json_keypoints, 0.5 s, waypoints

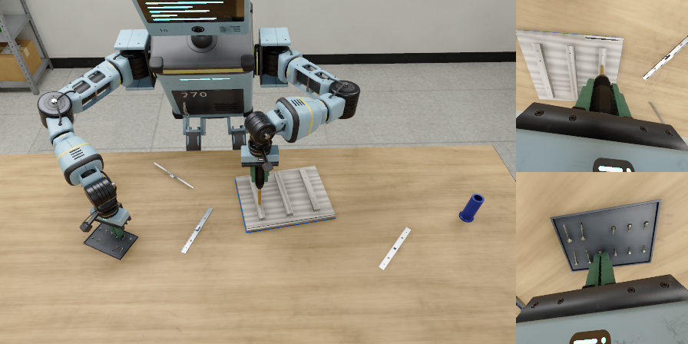R 579 -296 775, 0 0 -100, -38 -93 0, 2. L 502 175 940, 0 0 -100, -1 -100 0, 29. Base. Camera 1349 127 1871, -68 3 -73, 5 100 0
{"right": {"points": [579.0, -295.9, 895.1, 583.6, -285.9, 775.1, 575.4, -305.9, 775.1]}, "left": {"points": [501.6, 174.3, 1059.9, 501.5, 150.1, 939.8, 502.0, 199.5, 940.0]}, "base": [0.0, 0.0, 0.000]}

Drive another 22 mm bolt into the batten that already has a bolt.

{"right": {"points": [579.0, -296.1, 893.9, 583.1, -286.9, 773.9, 575.3, -305.5, 773.9]}, "left": {"points": [499.1, 175.4, 1057.1, 499.5, 166.1, 937.0, 499.7, 186.5, 937.2]}, "base": [0.0, -0.4, 0.000]}
